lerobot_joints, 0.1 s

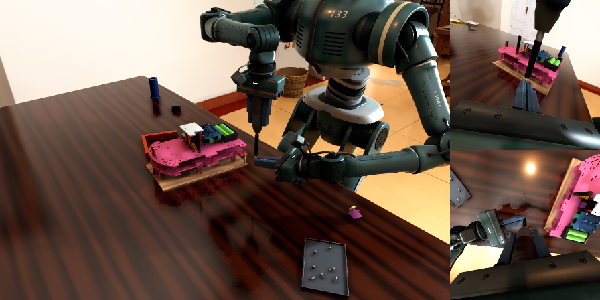R joints 90 0 -85 80 -91 95 59, 437 79 226, 1 0 -100, 34 -94 0, 31. L joints 10 43 -34 102 -65 37 -79, 435 90 97, 34 -92 -22, -94 -34 0, 1. Torso joints 391. Base. Camera 1031 685 634, -53 -67 -51, -78 62 0
{"right_j1.pos": 90.1, "right_j2.pos": 0.4, "right_j3.pos": -84.9, "right_j4.pos": 79.7, "right_j5.pos": -91.2, "right_j6.pos": 95.0, "right_j7.pos": 59.3, "right_grip.pos": 29, "left_j1.pos": 10.3, "left_j2.pos": 42.9, "left_j3.pos": -34.0, "left_j4.pos": 102.4, "left_j5.pos": -65.0, "left_j6.pos": 37.3, "left_j7.pos": -79.4, "left_grip.pos": 1, "t1.pos": 390.7, "forward.pos": 0.0, "left.pos": 0.0, "turn_left.pos": 0.0}

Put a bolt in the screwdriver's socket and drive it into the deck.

{"right_j1.pos": 89.6, "right_j2.pos": 0.6, "right_j3.pos": -85.2, "right_j4.pos": 80.2, "right_j5.pos": -91.5, "right_j6.pos": 94.4, "right_j7.pos": 59.4, "right_grip.pos": 0, "left_j1.pos": 10.1, "left_j2.pos": 42.8, "left_j3.pos": -33.7, "left_j4.pos": 102.5, "left_j5.pos": -64.6, "left_j6.pos": 37.4, "left_j7.pos": -79.7, "left_grip.pos": 0, "t1.pos": 390.8, "forward.pos": -0.1, "left.pos": -0.2, "turn_left.pos": 0.0}
